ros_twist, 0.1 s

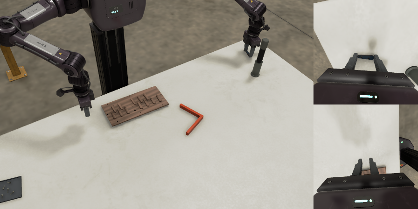R 390 -328 92, 0 -1 -100, -99 17 0, 21. L 360 675 13, 0 0 -100, 97 -24 0, 50. Base. Camera 1348 -524 1148, -58 34 -74, 51 86 0

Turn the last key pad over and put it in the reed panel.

right_twist: {linear: {x: 0.000, y: 0.000, z: 0.000}, angular: {x: 0.00, y: 0.00, z: 0.00}}
right_gripper: {position: 0.021}
left_twist: {linear: {x: 0.004, y: -0.002, z: 0.039}, angular: {x: 0.00, y: 0.00, z: 0.00}}
left_gripper: {position: 0.040}
cmd_vel: {linear: {x: 0.000, y: 0.000}, angular: {z: 0.00}}
